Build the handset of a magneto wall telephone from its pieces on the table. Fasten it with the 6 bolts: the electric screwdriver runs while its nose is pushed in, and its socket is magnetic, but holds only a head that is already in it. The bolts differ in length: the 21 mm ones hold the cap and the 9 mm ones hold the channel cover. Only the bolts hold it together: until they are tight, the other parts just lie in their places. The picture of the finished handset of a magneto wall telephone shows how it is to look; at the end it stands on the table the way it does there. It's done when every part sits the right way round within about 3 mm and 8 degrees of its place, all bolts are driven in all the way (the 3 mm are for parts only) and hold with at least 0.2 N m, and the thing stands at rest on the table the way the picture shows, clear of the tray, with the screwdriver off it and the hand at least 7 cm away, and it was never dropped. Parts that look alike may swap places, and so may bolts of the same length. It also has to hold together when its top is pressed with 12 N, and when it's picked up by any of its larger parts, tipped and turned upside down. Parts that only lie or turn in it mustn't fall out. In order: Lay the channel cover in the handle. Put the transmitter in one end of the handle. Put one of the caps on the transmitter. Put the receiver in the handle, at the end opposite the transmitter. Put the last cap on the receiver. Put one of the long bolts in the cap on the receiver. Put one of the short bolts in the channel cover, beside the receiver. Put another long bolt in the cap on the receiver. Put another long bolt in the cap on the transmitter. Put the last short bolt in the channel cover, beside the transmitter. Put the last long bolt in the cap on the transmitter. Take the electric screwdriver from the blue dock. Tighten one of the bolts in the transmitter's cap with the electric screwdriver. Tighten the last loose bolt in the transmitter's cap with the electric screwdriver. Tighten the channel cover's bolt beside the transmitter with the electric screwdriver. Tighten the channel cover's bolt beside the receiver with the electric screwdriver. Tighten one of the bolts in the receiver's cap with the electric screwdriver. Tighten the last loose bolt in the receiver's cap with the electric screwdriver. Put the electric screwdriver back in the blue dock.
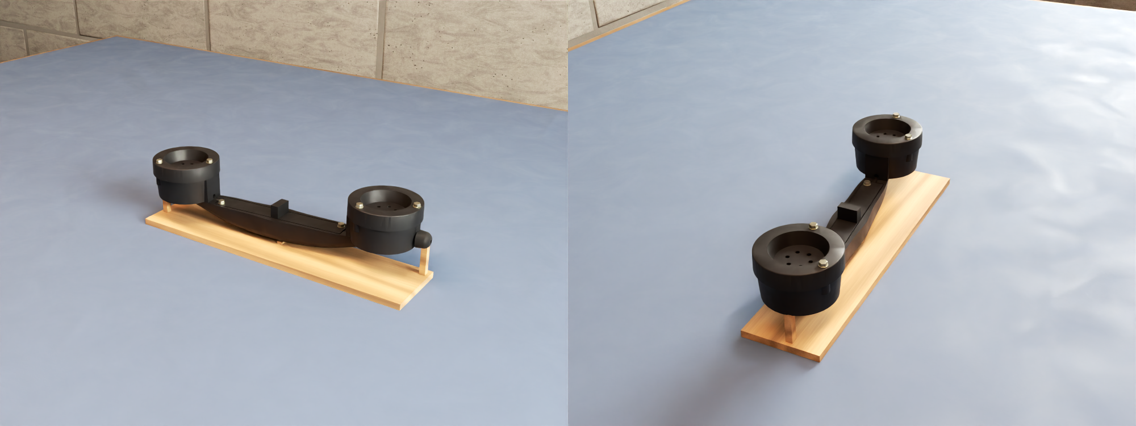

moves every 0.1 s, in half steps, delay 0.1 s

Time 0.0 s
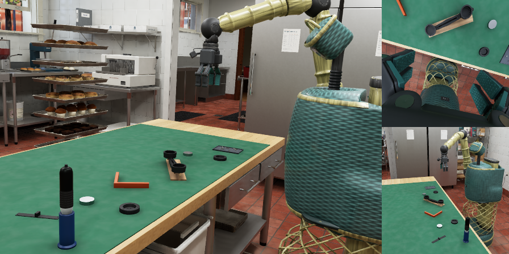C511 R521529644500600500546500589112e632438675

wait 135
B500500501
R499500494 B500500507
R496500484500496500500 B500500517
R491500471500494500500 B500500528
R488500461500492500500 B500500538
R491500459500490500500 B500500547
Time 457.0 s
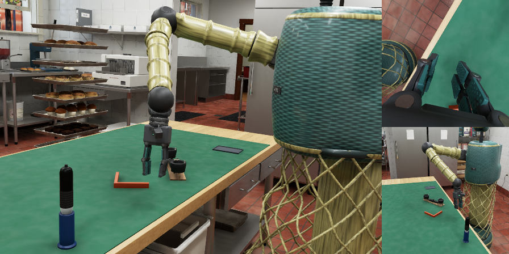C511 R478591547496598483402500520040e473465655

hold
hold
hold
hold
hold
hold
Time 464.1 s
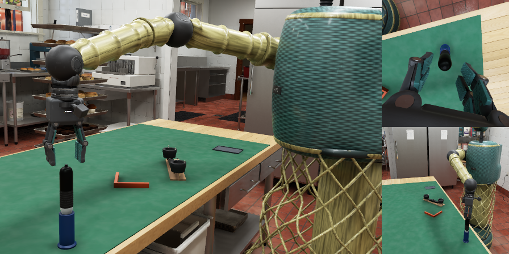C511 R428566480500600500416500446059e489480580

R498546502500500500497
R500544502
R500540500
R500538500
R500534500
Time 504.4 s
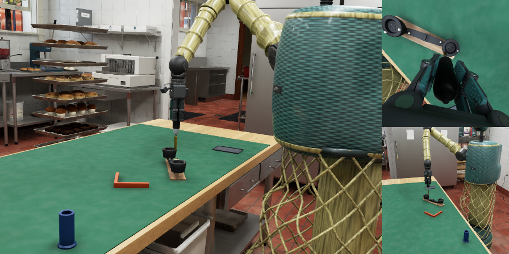C511 R489568677500600502471499596032e541421737

hold
hold
R504510498
hold
hold
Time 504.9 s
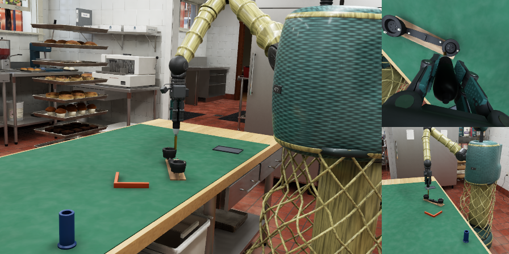C511 R489569677500600502471498596032e540421736

hold
hold
hold
hold
hold
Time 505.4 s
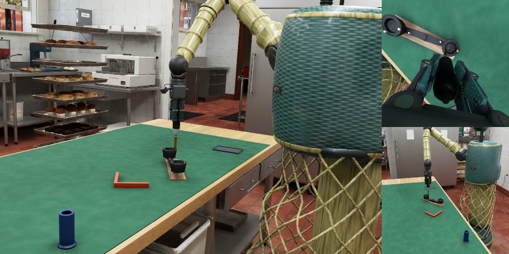C511 R489569677500600502470498595032e540421737

hold
hold
hold
hold
hold
hold
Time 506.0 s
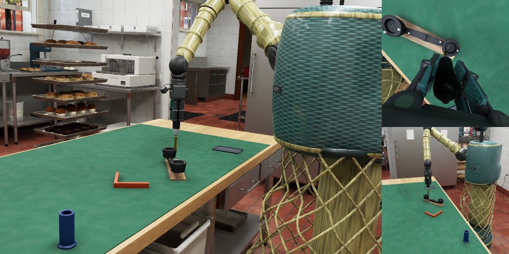C511 R489569677500600502471498596032e540421736

hold
hold
hold
hold
hold
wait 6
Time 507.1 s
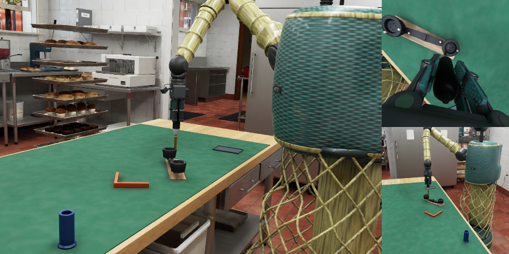C511 R489569677500600502471498596032e540421736

hold
hold
hold
hold
hold
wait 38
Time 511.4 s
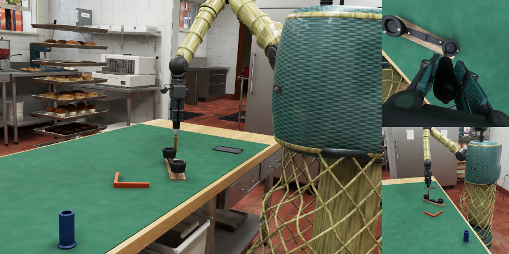C511 R489569677501600502471499596032e540421736

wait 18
R502510498
R500508496500500496500
R498506494502500494500
R495504490504500494500
R495502488508500493500
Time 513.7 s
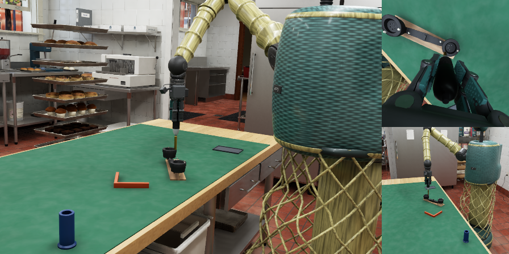C511 R488569676502600504471497596032e537420734

R495500486508502493500
R493500485509502491500
R490502481513500489500
R486504473519502486500
R481506463527502484500e414496400
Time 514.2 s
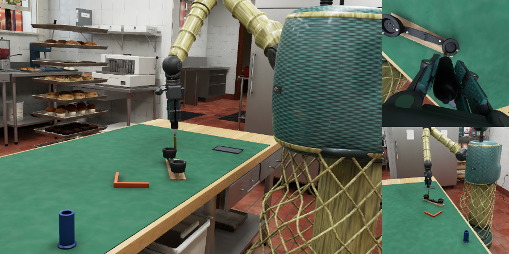C511 R485568672509599514471489595032e525417719

R479508460529500484500
R479508462527498486500
R484502469519498490500
R488492479510498497500
R495480488500500502500
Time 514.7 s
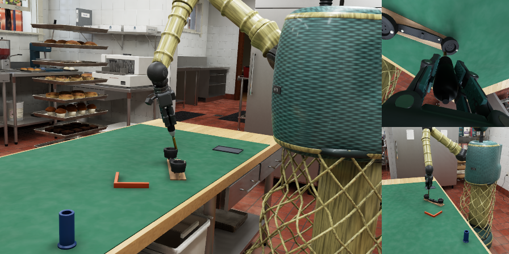C511 R480570663522590536468472590032e507417695

R500472500490500505500
R503470508481500510500e554488572
R507474511475502516500
R509480511471500518500e574504600
R511484509471498516500
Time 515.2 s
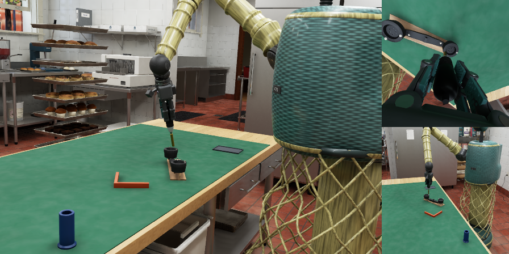C511 R481564664513597522471483594032e522415714

R509492507473498516500
R506506504477500514500
R506518502485500507500e526532550
R502532502492498505500
R500538500
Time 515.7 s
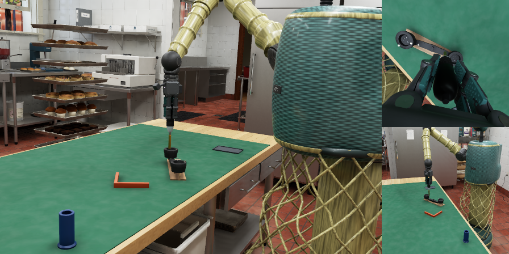C511 R482565665501600501470499595032e532422731

R500530498
R502516498
R502504498
hold
hold
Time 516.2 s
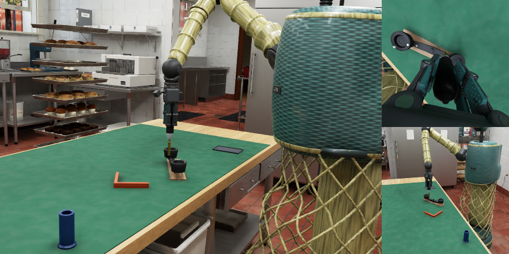C511 R482572666501600501470499595032e528423729

hold
hold
hold
hold
hold
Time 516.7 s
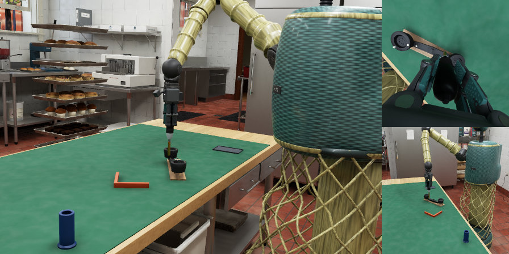C511 R482572666501600501470499595032e528423729

hold
hold
hold
hold
hold
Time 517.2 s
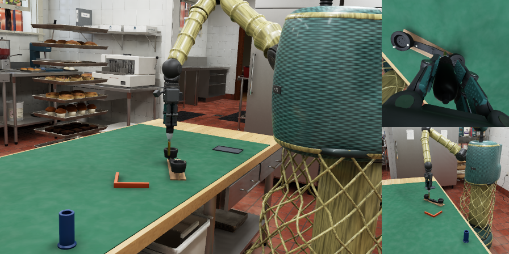C511 R482572666501600501470499595032e528423729

hold
hold
hold
hold
hold
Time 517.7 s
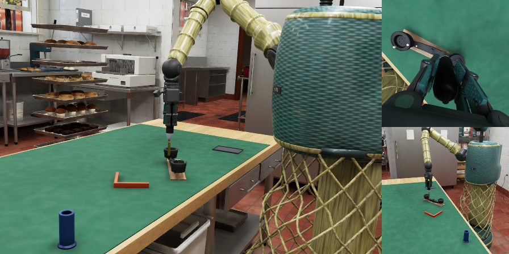C511 R482572666501600501470499595032e528423729

hold
hold
hold
hold
hold
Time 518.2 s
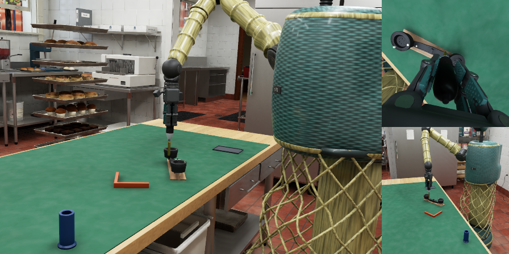C511 R482572666501600501470499595032e528423729

hold
hold
hold
hold
hold
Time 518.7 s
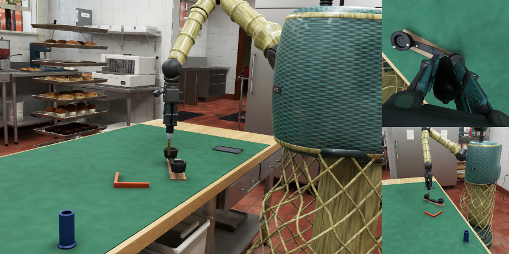C511 R482572666501600501470499595032e528423729

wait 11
R502498500
R504498502
R504500504
R506502506e505508512
R506502506
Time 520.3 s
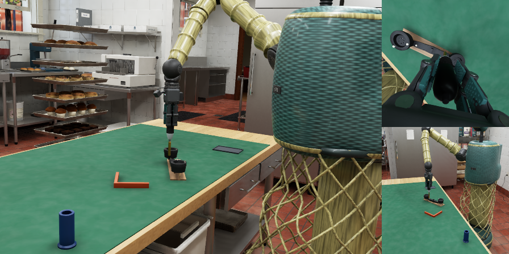C511 R483572666501600501470499595032e529424730

R506500506
R508500505
R508502505
R506502504
R502504504
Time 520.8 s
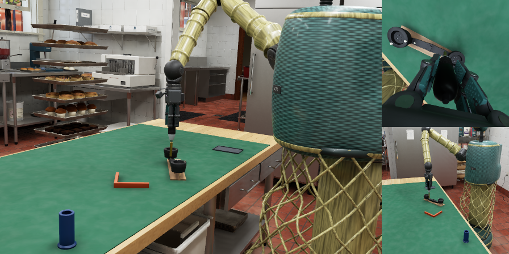C511 R485573668501600501470499595032e530424731

R502506502
R502508500
R502506500
R500502500
R500502498
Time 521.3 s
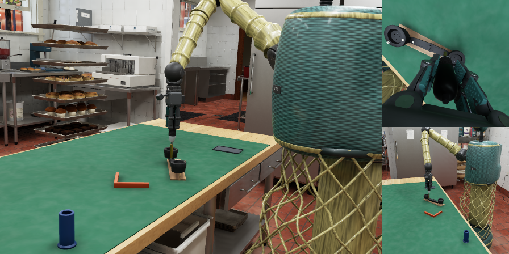C511 R485576669501600501470499595032e529425731

R500504498
R500506498
R500508498
R500510500
R500512500
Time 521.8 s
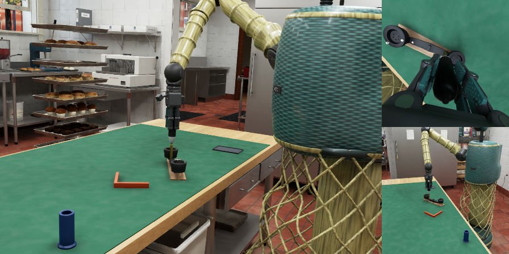C511 R485577669501600501470499595032e527426730

R500510500
R500508500
hold
R500508500
hold
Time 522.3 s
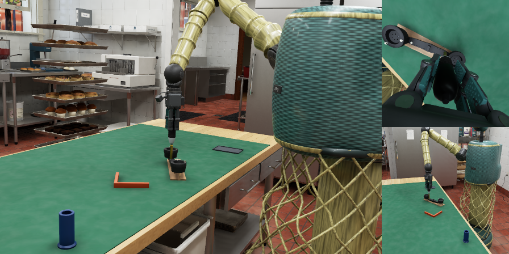C511 R485577669501600501470499595032e527426730

R500508500
hold
hold
R502508500
hold
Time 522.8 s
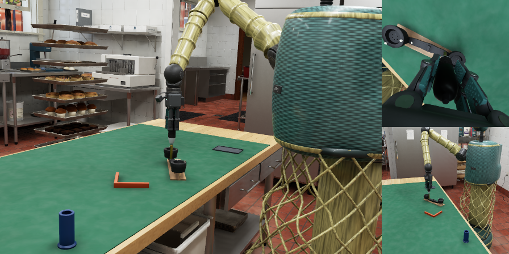C511 R485578669501600501470499595032e527426730

R500508500
hold
hold
hold
R502508500
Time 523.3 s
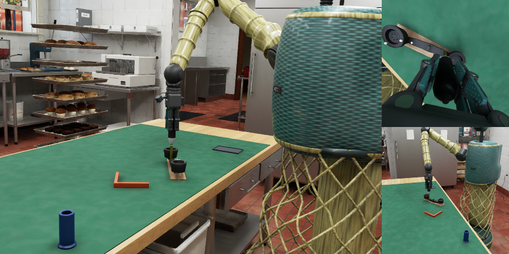C511 R485578669501600501470499595032e526426730

hold
hold
R500508500
hold
hold
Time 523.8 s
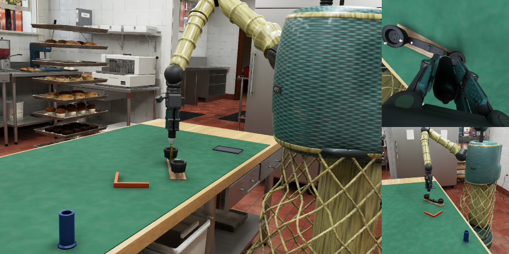C511 R485578669501600501470499595032e526426730

hold
R500508500
hold
hold
R500508500
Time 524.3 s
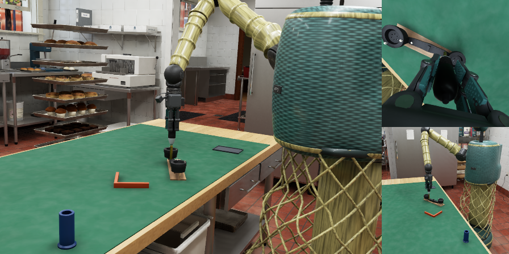C511 R485578669501600501470499595032e526426730

hold
hold
hold
hold
hold
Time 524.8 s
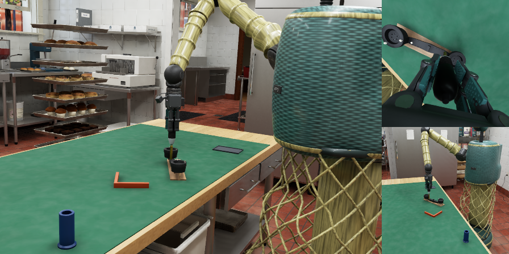C511 R485578669501600501469499595032e526426730

hold
hold
hold
hold
hold
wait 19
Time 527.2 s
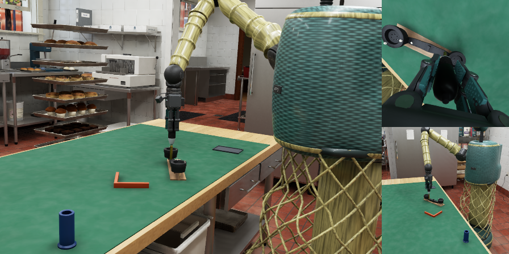C511 R485578669501600501470499595032e526426730

hold
hold
hold
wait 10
R502506498
R502506496502500500500
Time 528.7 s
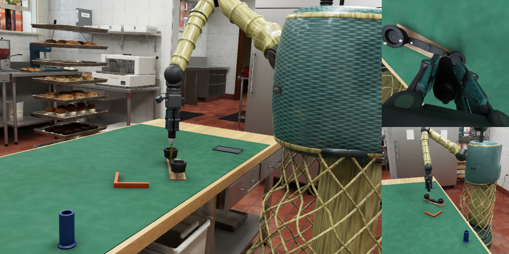C511 R485578669501600501470499595032e526426729

R503504492504500502500e489500487
R505502490506500502500
R505500488508500501500
R505500486508502501500
R505502484510502503500
